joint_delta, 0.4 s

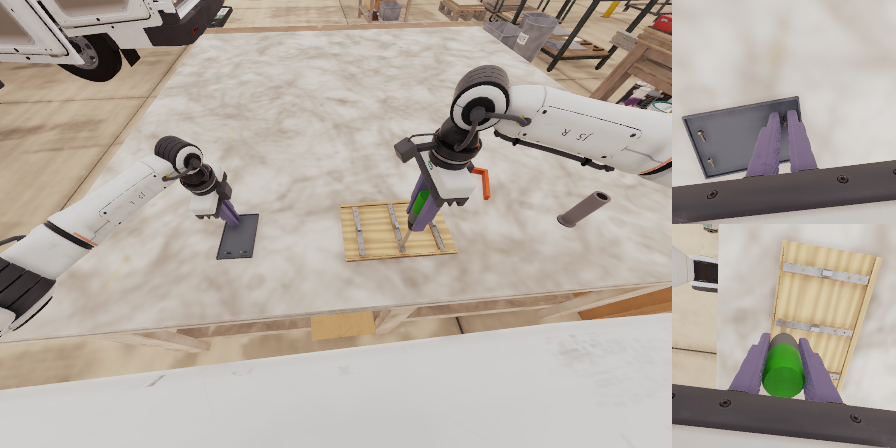R joints 80 52 -80 114 -95 93 -28, 416 -216 152, 0 2 -100, 100 -2 0, 37. L joints 54 36 -59 78 -123 85 -58, 559 254 17, 13 -1 -99, 99 -4 13, 11. Torso joints 359. Base. Camera 141 -7 556, 56 -6 -82, -11 -99 0

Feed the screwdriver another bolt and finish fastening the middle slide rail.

R495501498500496494498490 L507492499481507508490500 B500500500
